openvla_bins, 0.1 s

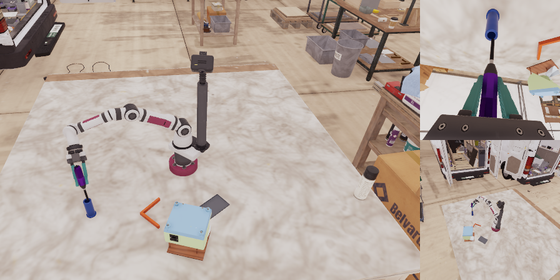R -582 195 1411, 23 97 -7, 93 -20 29, 30. Camera 1292, 3 -78 -63

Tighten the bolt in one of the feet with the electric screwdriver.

143 125 121 128 122 123 0
